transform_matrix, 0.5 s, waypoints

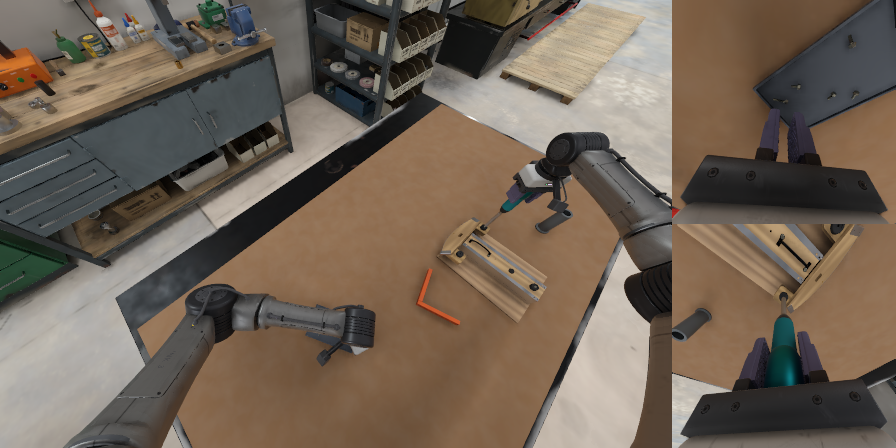R 624 -532 241, 2 0 -100, 0 100 0, 34. L 278 -50 42, 0 0 -100, 90 43 0, 14. Base. Head 0 60. Camera 227 0 763, 50 0 -87, 0 -100 0
right matrix: -1.000 -0.001 0.019 0.624 -0.001 1.000 -0.003 -0.532 -0.019 -0.003 -1.000 0.241; gripper: 0.034
left matrix: -0.434 0.901 -0.004 0.278 0.901 0.434 0.000 -0.050 0.001 -0.004 -1.000 0.042; gripper: 0.014
base: 0.000 0.000 0.000
head: 0.001 1.046

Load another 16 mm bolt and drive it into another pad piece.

right matrix: -1.000 -0.001 0.020 0.628 -0.001 1.000 0.000 -0.534 -0.020 0.000 -1.000 0.239; gripper: 0.000
left matrix: -0.434 0.901 -0.004 0.278 0.901 0.434 -0.001 -0.050 0.001 -0.004 -1.000 0.042
